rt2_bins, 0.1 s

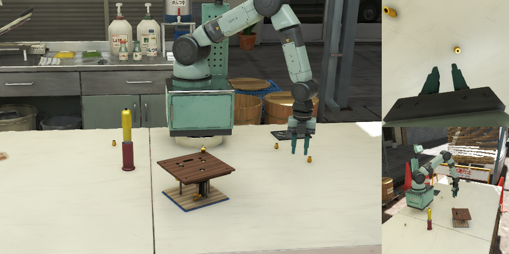R 282 335 57, 0 0 -100, 34 94 0, 32. Camera 1838 -211 707, -94 9 -33, 9 100 1

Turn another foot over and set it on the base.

0 124 135 127 128 128 128 169
